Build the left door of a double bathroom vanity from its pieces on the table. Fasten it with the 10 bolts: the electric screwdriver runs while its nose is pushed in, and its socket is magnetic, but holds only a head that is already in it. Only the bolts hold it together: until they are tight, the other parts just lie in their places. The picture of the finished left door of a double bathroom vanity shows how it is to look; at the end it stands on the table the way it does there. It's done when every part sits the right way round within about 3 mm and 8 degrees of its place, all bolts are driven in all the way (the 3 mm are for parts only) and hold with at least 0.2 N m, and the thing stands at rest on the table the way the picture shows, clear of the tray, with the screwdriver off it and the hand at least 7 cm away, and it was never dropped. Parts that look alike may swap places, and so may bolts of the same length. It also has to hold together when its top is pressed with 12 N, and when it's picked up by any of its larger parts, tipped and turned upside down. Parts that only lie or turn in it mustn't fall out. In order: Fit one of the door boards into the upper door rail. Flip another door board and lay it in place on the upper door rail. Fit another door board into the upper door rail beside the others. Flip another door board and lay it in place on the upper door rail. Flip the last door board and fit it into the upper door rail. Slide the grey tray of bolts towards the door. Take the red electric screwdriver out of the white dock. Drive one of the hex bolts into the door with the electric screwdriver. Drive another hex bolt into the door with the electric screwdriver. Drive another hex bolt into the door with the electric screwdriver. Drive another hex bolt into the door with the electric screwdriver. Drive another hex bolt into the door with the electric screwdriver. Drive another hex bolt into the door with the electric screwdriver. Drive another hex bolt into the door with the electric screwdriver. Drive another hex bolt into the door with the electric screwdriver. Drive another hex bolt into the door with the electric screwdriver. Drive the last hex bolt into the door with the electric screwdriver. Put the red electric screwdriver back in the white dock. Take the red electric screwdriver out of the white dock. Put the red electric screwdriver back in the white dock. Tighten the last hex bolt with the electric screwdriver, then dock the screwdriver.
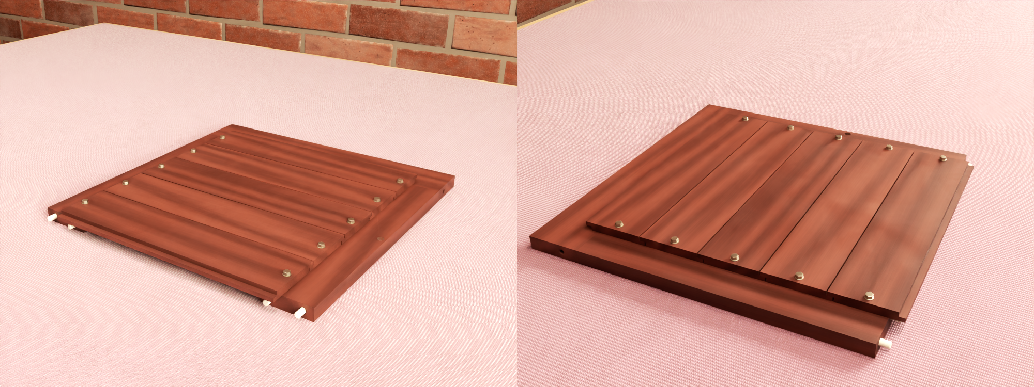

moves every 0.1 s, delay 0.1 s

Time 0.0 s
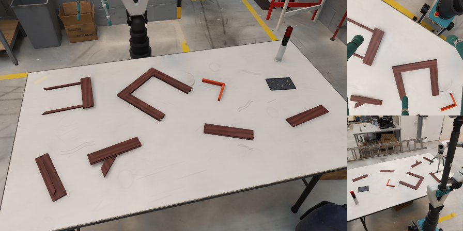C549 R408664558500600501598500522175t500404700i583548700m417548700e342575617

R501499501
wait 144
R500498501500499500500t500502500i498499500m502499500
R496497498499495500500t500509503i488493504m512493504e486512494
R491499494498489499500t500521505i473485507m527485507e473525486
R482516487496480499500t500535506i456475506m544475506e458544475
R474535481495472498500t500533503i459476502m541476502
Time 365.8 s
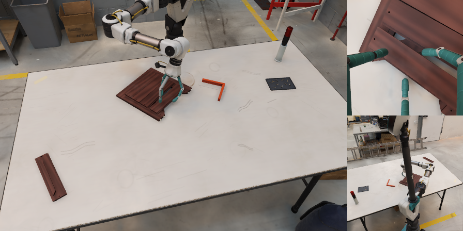C549 R490745497476594477555533577078t500454700i539523700m461523700e426671552

R511492501521480501500e519496488
R515499500527473500500
R517503499530470498500
R515506499526473497500
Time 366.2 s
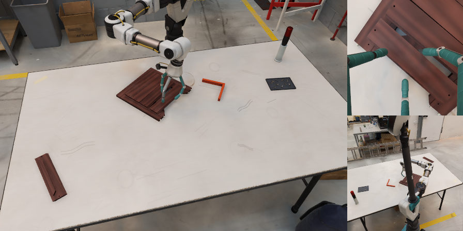C549 R493743498478597491540517590079t500454700i540523700m460523700e431670549

R512509500521478496500
R507508501513486497500
hold
hold
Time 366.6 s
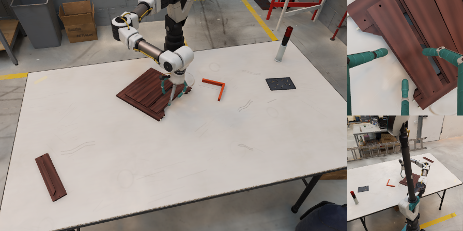C549 R498745499482598512515491598079t500454700i540523700m460523700e439670544

hold
hold
hold
hold
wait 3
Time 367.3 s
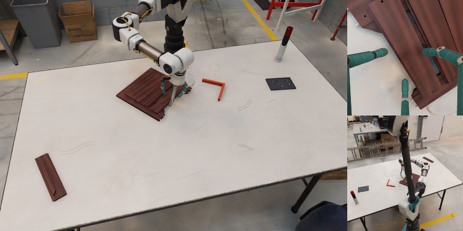C549 R498746499482598513513489599079t500454700i540523700m460523700e439670544

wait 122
R499501503
R497504505
R495507507500500501500
R494505507
R494502507
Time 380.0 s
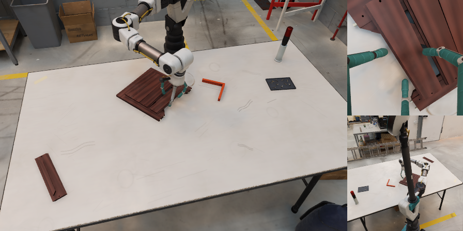C549 R497747500482598513513489599079t500454700i540523700m460523700e438671544

R495499506
R495498507
R495498507
R496499506
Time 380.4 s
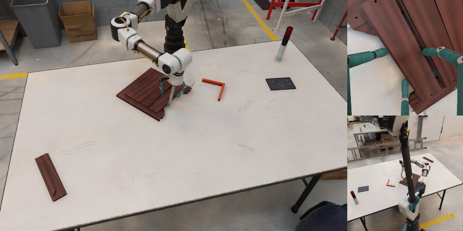C549 R495748502481597513513489599079t500454700i540523700m460523700e436671546

hold
hold
hold
hold
hold
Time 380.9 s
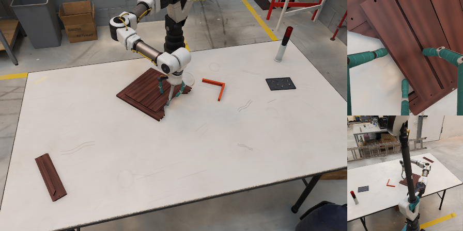C549 R494748503481597513513489599079t500454700i540523700m460523700e435671546

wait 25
R500498502
R499498504
R498498505
R498498505
R498499504
R498499503
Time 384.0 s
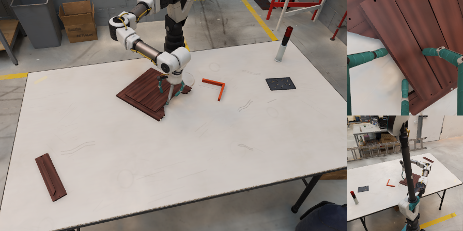C549 R494748504482597513513489599079t500454700i540523700m460523700e434671546

R498499503
hold
hold
hold
hold
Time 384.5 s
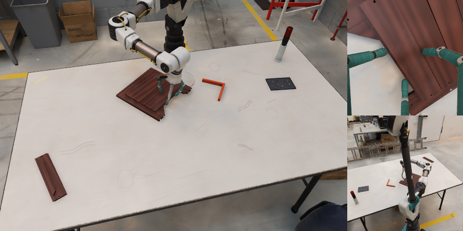C549 R494748504482597513513489599080t500454700i540523700m460523700e434671547

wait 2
Rm501501500
hold
R500497501
R502491500
R502484500
R496478505
R488477511
R479482517m500499500
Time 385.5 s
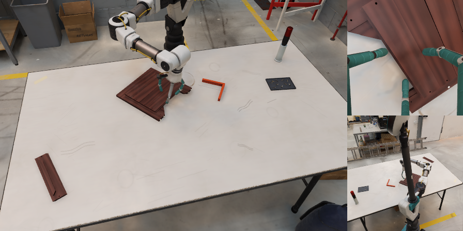C549 R494745504482597513513489599080t500454700i540523700m460524700e434671547

R477488519
R482494515
hold
hold
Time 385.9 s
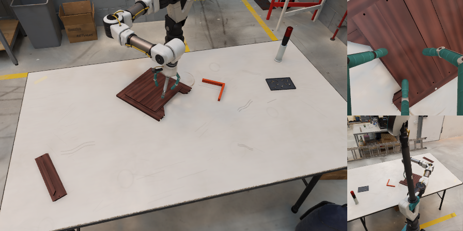C549 R487740509482597513513489599079t500454700i540523700m460523700e426670551

hold
hold
hold
hold
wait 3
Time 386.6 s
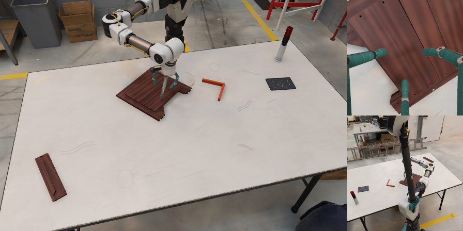C549 R487740510481597513513489599079t500454700i540523700m460523700e426670551

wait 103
R504500506
R510501513
R515503519
R518503522
R518504523
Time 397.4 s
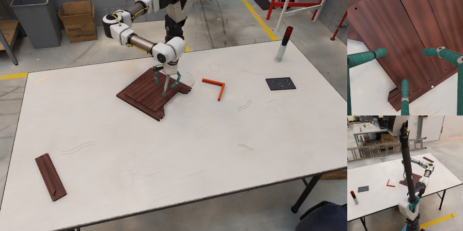C549 R490741513481597513513489599079t500454700i540523700m460523700e427670551

R518504522
R514506518
R509507512
R504506506
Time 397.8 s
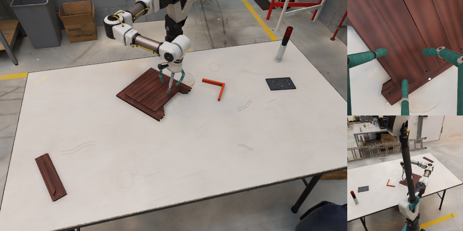C549 R495743519481597513513489599079t500454700i540523700m460523700e428671550

hold
hold
hold
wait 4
R500499502
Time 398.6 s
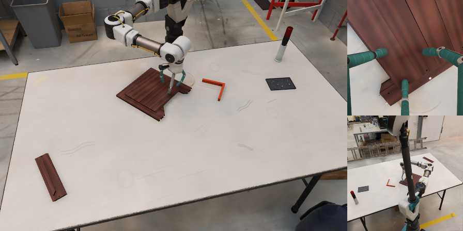C549 R496745520481597513513489599079t500454700i540523700m460523700e428671550

R500500502
hold
R500501501
R500501501
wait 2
R501500501500501500500
R501500500m499500500
hold
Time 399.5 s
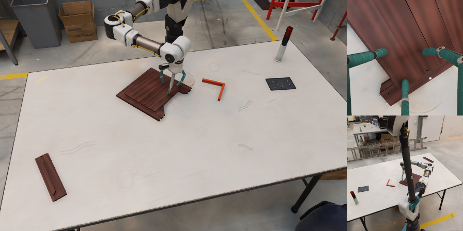C549 R496745520482597513513489599079t500454700i540523700m460523699e428671550

R502500500
Rt500499500
hold
Rt500498500
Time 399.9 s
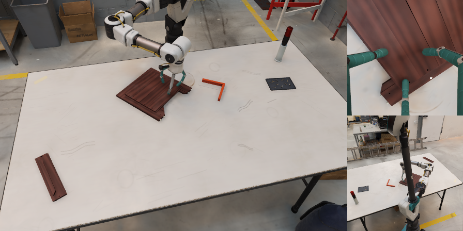C549 R496745520482597513514489598079t500455699i540523700m461524699e429671550

hold
Rm498499501
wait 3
Rm497500500
hold
Re501515501
Rm497499500
R500501501500501500500
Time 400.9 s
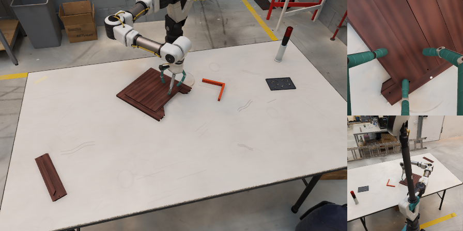C549 R496745519482597513514489598080t500453699i540523700m460523699e429672550

Rt500501500m501500500
hold
hold
Rm502500500
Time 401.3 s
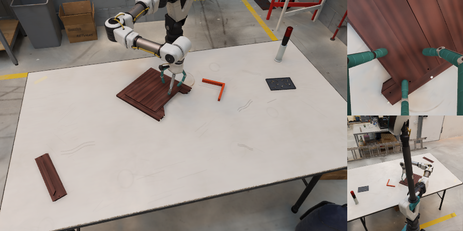C549 R496745519483598513515489598080t500454699i540523700m459524699e429675550

hold
hold
Rm501499501
Rm501499501
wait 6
Rm501498501
Rt500500501
hold
Rm501499500
hold
R499501502
Rt500499500
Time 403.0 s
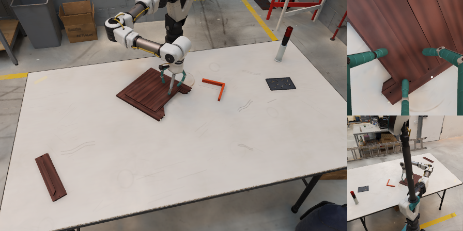C549 R496745519483598513514490598079t500454700i540523700m460523700e429675550

Rm500499500
hold
hold
R499501501500500501500
Rt500500499
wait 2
Rm500499500
Rt500500501
hold
R500500502
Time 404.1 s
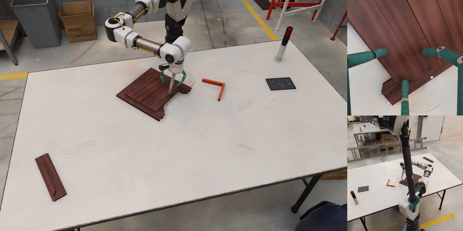C549 R496745519482598513514490598079t500454699i540523700m460523699e429675550

hold
R500500501
R501500501500501500500
R501500500m500500501
hold
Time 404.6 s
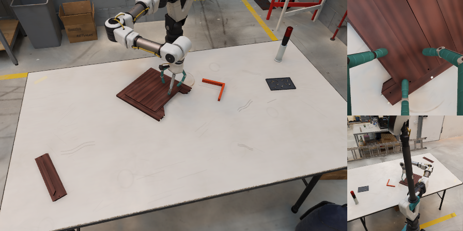C549 R496745519482598513515490598079t500454700i540523700m460523699e429675550

Rm499499501
Rt500499500
hold
Rm498499500
hold
R501500501500500501500m497498500
Rt500499499
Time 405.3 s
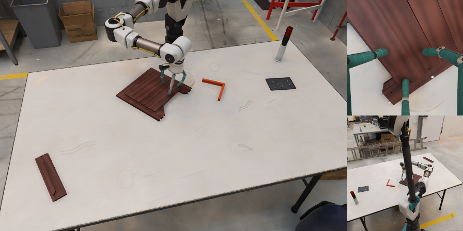C549 R497745519483598513515490598079t500454700i540523700m461524700e429675550

hold
Rt500499500
Rt500500501m496498501e501508500
hold
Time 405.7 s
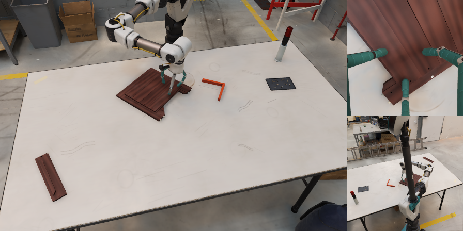C549 R497745519482597513515489598079t500453699i540523700m461523699e429675550

hold
Rt500501500m496499500
R500500501
hold
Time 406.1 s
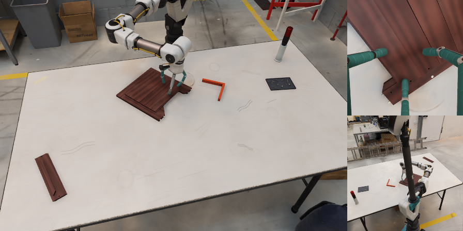C549 R497745519482598513515489598079t500453700i540523700m461523700e429677550

hold
Rm496499501
hold
hold
hold
Rm496500501
hold
hold
hold
hold
hold
hold
hold
Rm496501500
hold
hold
hold
Rm496501501
hold
Rt500499500
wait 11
R501499501500501500500t500501500
hold
R502500500
